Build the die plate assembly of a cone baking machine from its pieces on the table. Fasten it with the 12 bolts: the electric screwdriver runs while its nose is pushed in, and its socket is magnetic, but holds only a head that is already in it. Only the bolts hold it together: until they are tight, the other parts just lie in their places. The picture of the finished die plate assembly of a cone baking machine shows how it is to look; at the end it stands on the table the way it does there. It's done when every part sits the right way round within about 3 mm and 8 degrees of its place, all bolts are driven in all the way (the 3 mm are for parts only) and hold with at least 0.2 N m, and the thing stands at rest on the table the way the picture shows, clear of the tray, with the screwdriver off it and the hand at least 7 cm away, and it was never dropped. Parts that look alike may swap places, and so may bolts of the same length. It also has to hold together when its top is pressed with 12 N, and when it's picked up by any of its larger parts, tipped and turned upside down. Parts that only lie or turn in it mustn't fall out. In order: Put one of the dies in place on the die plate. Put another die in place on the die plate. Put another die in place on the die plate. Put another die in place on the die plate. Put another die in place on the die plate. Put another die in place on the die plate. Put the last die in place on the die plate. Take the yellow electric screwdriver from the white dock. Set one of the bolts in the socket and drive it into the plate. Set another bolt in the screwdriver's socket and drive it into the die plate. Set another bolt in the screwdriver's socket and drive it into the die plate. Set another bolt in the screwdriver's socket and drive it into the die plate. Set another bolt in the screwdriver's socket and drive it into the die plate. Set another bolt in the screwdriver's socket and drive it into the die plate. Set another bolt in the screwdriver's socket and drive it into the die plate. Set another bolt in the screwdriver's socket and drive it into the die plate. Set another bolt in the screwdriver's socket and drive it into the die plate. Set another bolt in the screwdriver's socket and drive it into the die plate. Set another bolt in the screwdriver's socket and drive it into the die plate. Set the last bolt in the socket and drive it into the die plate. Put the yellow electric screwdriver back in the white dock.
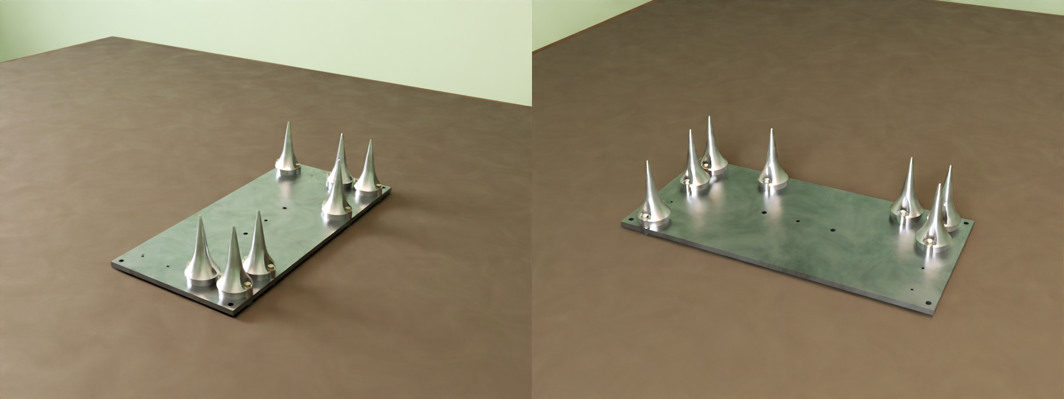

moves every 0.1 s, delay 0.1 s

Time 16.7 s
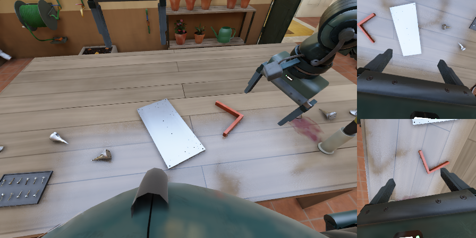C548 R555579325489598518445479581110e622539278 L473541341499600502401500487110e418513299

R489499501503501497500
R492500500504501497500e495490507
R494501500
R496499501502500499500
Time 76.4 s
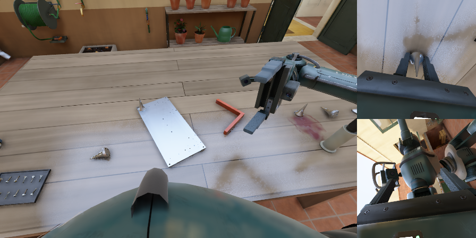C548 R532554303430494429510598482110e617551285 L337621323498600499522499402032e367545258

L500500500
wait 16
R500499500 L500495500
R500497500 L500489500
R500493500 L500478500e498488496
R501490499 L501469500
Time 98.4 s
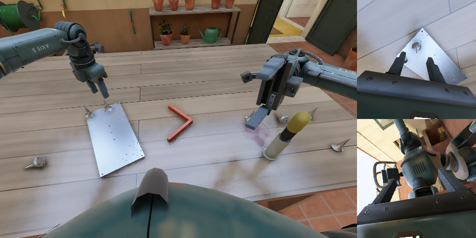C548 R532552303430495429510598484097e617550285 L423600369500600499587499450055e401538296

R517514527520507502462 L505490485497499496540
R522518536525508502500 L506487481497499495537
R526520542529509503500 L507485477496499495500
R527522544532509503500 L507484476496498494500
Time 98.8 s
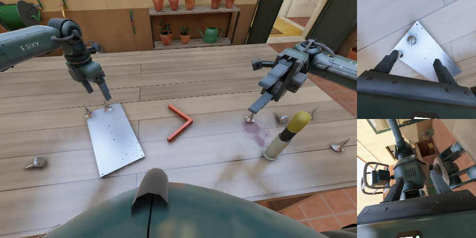C548 R539557314424511437507599509061e618550284 L424597363505600496587493451091e396537293

R528522544532508502500 L507485476495498494500
R531522541531506500500 L507484475495498494500
R535523538529504497500 L507484475495498494500
R540524533528501494500 L507484474495498494500
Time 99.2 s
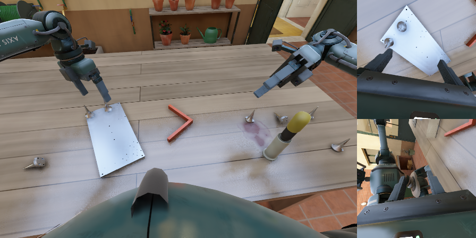C548 R551567331417534456507586551050e617550285 L427590353513599490587483454110e389534288

R544524530526499492500e499494503 L507484474495498494500
R545524528525498490500 L506484474495498494500
R546523527524497489500 L506484475496499494500
R547523526523495488500 L507484475496499494500
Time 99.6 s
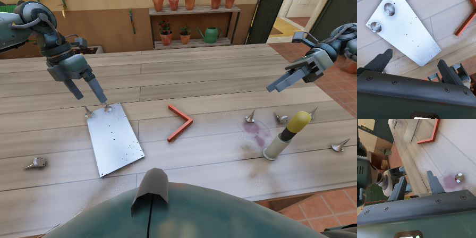C548 R569578344422556473515559579050e617548286 L430583342522596484587473458110e383533282

R549523526523495487500 L508484474495499495500e490494487
R550522522521493485500 L508484475495498495500
R553522517519492482500 L508484475495498494500
R554522511515490478500 L507484476495498494500
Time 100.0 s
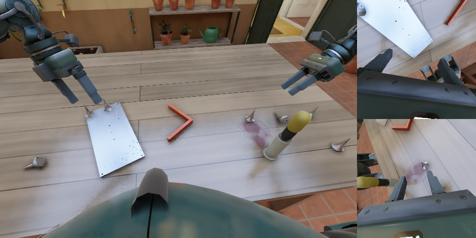C548 R589588354435575488516528595050e615547288 L433576331529593479585464462110e379531277

R556522506512489475500 L507484476495499494500
R557521504510488474500 L507483475495499494500
R558520501508488474500 L507484475494498495500
R553518500506489476500 L507486478495499495500
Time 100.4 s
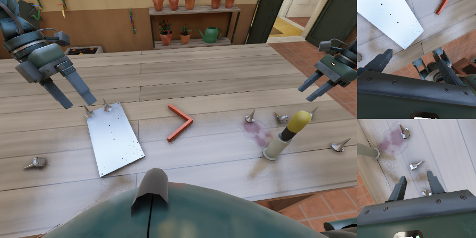C548 R613597357464593496506507600050e615546288 L436569321538589474583455467110e375531271

R546515500504490478500 L506488481496499496500
R534510500503492484500 L504492486497499497500
R522506500502495489500 L502494491498500498500
R511503500501498494500 L501497496
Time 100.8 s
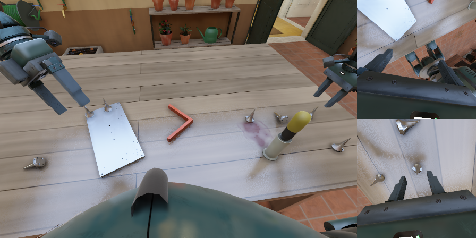C548 R633604357493600499493501600050e617545287 L438564313543585469581449471110e372531267

R504502500
hold
hold
hold
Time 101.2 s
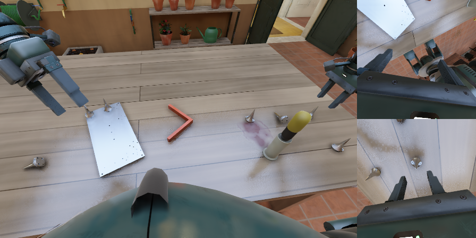C548 R636605357499600500491500600050e617545286 L438563312544584468580447471110e372531267

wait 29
R499501500500499500500
R498505500500497500500
R497511500500495500500e500500501
R497518500500492500500
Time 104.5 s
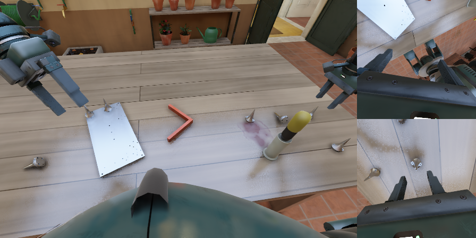C548 R635607356499600499487500599050e617546286 L438563312544584468580447471110e372531267

R496524502500490500500
R495531501500489500500
R496532501500490500500
R498528499500492500500
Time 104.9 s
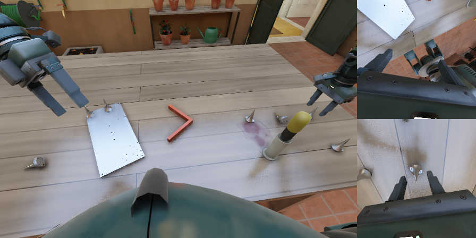C548 R634617357499600499474500597050e616548287 L438564312544584468580447471110e372531267

R498521499
R499514499500498500500
R500508500
hold
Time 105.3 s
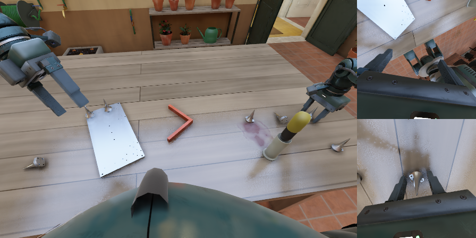C548 R633625357499600499468501595050e615552288 L438564312544584468580447471110e372531267

hold
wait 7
R500500500500500500493
hold
R500500500500500500493
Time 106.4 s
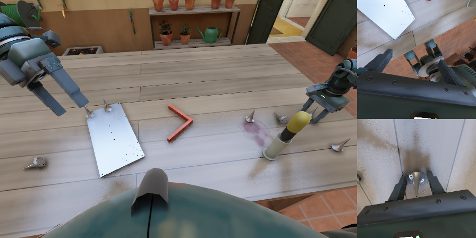C548 R634626357499600499468501595046e614552288 L438564312544584468580447471110e372531267

R500500500500500500493
R500500500500500500493
R500500500500500500493
R500500500500500500493
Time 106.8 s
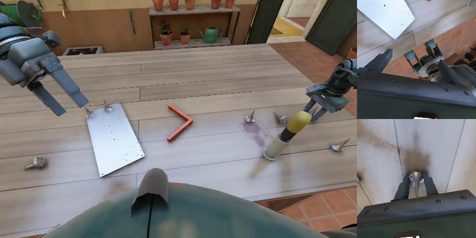C548 R634626357499600499468501595032e614552288 L438564312544584468580447471110e372531267

hold
R500500500500500500493
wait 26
R500498500 L502500500499499499500
R500494500 L504500501499499498500
R496486500 L509500502498500496500
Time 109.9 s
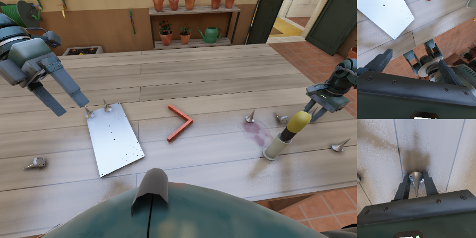C548 R633625357499600499468501595032e614552288 L439564312545584468580447472110e372531267

R489480499501500502500 L513500503497500495500
R478477498502500504500 L518501505495500493500
R468476497502500505500 L522501506495500491500
R459476497502499506500 L524501507494500490500
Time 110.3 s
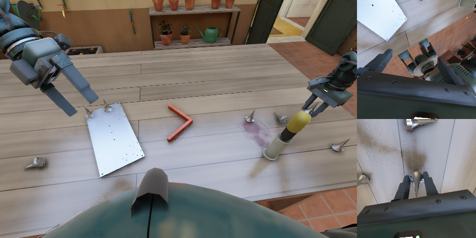C548 R627617356495600501468498595032e617549285 L445564313551578464575439475110e374532270

R453477495503499508500 L525500507494500491500
R450477496504500509500 L525499506494500491500e510504514
R448477497503500509500 L524499506494500490500
R447478498503499509500 L522499506494500490500
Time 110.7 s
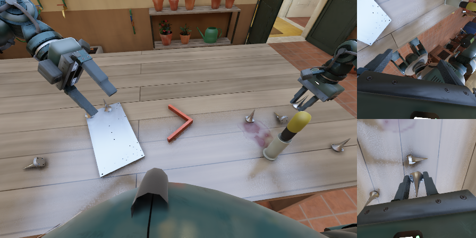C548 R607607355485599506468490594032e621546279 L455563316561567457566427481110e378535276

R447478498503499509500e501494498 L522500507494500490500
R448479496504499509500 L523500507494500491500
R448479495504499509500 L524500507494499491500
R448480494503499508500 L524500507494499490500
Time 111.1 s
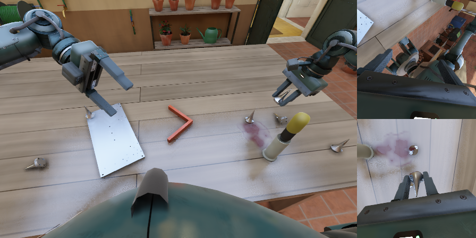C548 R585600354473596511469481593032e622546278 L465565319569553452555417488110e383539282

R448478496503500508500 L524499507495500490500
R449477497504500509500 L524499507495500491500
R450478497504499509500 L524499507494500491500
R449478497504499509500e494497511 L523499507494500490500
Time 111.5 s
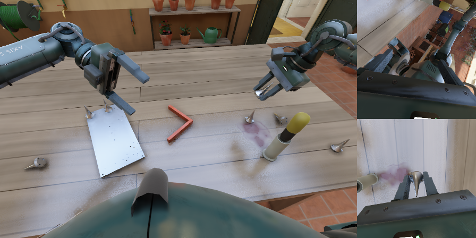C548 R563591352462591515471473592032e621545280 L475564322576539448543410495110e388544287

R449479497504499508500 L522499507494500490500
R448479496504499508500 L522499507494499491500
R449479495504499508500 L523498507494499491500
R449478494504500509500 L523498508494500490500
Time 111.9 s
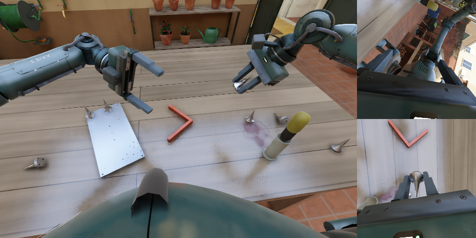C548 R541582351452585520473464590032e618544285 L484563325580524445531405504110e395550292

R449478494504500509500 L522499508494500490500
R448478494504499508500e484497520 L522500507494500491500
R447478495504499508500 L521499507494499491500
R451479496503499508500 L520500507494499491500
